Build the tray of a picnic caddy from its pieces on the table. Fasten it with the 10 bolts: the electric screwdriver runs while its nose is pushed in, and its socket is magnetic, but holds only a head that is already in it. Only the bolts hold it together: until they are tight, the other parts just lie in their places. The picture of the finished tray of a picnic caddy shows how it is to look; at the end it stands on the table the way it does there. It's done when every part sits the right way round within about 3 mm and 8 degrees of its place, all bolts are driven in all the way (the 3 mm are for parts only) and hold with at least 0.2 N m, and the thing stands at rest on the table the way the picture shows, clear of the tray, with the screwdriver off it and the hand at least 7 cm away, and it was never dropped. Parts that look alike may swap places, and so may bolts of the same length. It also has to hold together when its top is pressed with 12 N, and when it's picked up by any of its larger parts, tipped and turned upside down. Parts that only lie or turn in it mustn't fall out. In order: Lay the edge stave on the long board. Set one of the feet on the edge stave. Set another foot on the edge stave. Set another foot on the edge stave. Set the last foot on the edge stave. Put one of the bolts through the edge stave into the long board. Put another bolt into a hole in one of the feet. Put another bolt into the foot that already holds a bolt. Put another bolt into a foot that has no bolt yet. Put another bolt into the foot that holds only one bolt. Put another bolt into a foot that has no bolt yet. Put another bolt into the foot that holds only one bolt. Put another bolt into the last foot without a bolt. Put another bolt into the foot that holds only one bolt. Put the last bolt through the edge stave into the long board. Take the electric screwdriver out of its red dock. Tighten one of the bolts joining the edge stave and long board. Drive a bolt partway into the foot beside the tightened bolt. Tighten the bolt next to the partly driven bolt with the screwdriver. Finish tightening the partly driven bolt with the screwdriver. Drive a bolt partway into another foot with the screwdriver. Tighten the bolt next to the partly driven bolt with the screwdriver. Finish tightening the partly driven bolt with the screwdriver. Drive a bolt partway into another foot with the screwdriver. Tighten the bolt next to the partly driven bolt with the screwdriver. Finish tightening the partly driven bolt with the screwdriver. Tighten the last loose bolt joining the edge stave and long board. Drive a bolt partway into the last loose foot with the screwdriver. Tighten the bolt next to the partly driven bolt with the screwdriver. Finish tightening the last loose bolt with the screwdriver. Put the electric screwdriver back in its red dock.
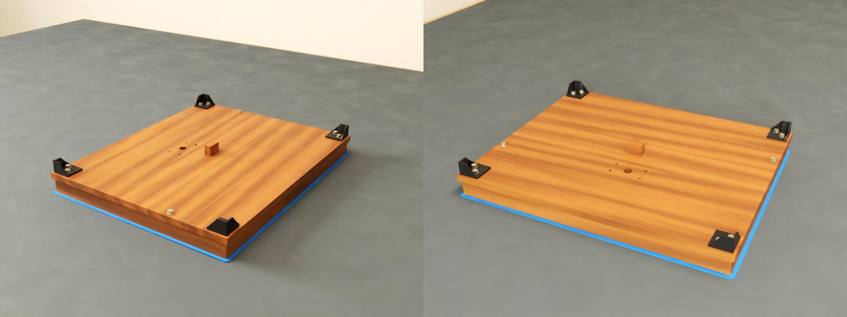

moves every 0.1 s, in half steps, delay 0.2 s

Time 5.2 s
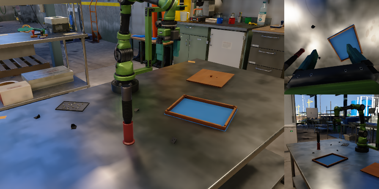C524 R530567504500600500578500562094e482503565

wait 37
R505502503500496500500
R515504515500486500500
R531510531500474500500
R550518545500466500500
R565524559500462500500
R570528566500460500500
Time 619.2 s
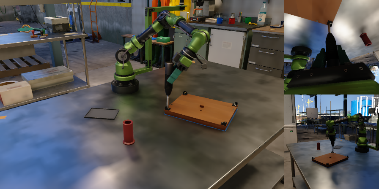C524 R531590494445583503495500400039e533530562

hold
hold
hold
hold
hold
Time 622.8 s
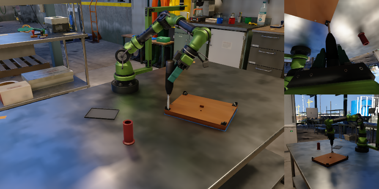C524 R531588491445583503494500400039e533531560

R500506500
R500506500
R500510500
R500510500
R500508500
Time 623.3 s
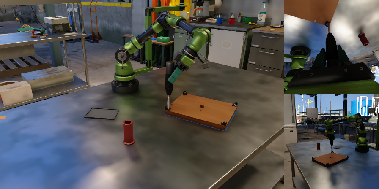C524 R531589491445583504494501400039e533531560

hold
hold
R500508500
hold
hold
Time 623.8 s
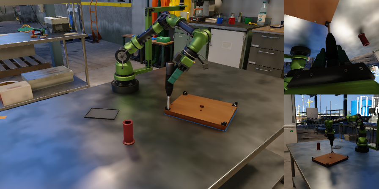C524 R531590491445583504494501400039e534532559

hold
hold
R498508502
hold
hold
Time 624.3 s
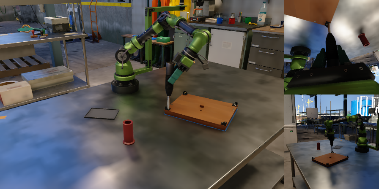C524 R531590491445583504494501400039e534532559

R500506500
hold
hold
hold
R500508500
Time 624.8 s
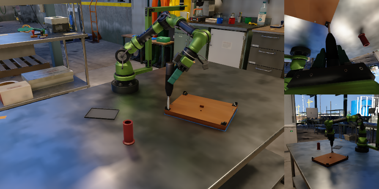C524 R531590491445583503494501400039e534531560

hold
R498510500
hold
hold
hold
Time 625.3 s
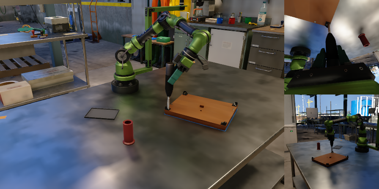C524 R531590491445583504494501400039e534532560

R500508500
hold
hold
hold
hold
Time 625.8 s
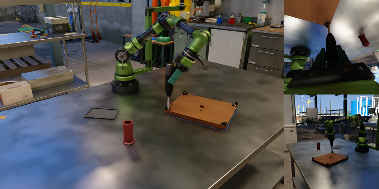C524 R531591491445583504495501400039e534532559

hold
hold
hold
hold
hold
R498506500
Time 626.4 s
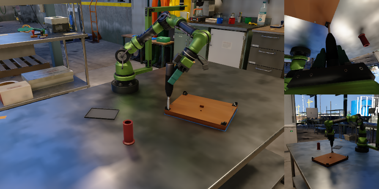C524 R531591491445583504495501400039e534532559

R500500502498496500500
R500492502498490500500
R500492500
R500492500500500500500
R500488498500512500500
R500486498500518500500
R500484500500508500500
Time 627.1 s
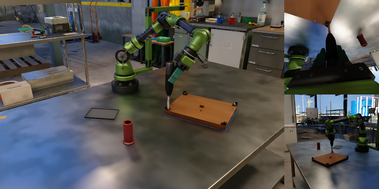C524 R531589491445583501498500400039e533531561

R500480502500494502500
hold
hold
R500498500
hold
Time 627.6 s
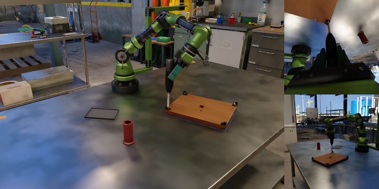C524 R531586491445583503494500400039e533530560

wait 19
R500496500500500500500
R501486504500506498500
R502472512497514496500
R507470527497528494500
R517478544496540491500
R525484552496546491500
R530488557498548492500
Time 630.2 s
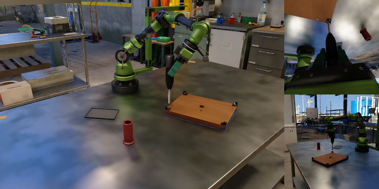C524 R533581495449586510478499402039e530527560

R534492559499548494500
R538494558501548496500
R540496557504550499500
R539498555504550501500
R541498555504548501500
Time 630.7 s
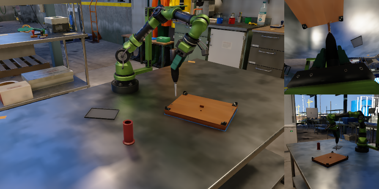C524 R540579509462589526441499419039e527524563

R545500552507548503500
R541502543509548504500
R536506536509544506500
R527516523509534504500
R518524511507522503500
